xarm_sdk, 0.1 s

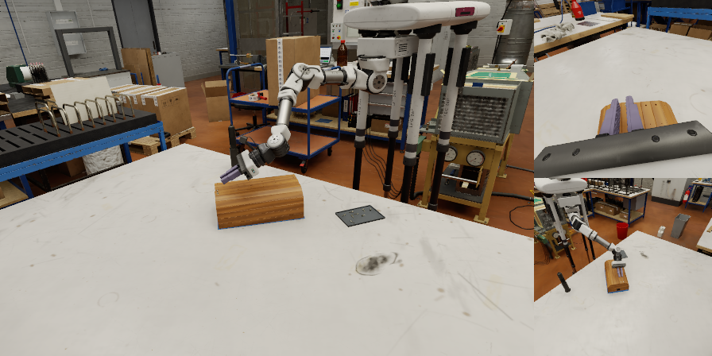R 1022 54 163, 82 -35 -46, -33 -94 13, 12. Base. Camera 1449 1051 661, -47 -77 -42, -84 54 -5
arm.set_servo_cartesian([1021.7, 53.7, 163.3, 164.1, -61.4, -5.2])
arm.set_gripper_position(94)
base.move(0.0, 0.0, 0.0)

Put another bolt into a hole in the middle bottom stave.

arm.set_servo_cartesian([998.7, 72.2, 175.2, 148.8, -53.2, 14.3])
arm.set_gripper_position(89)
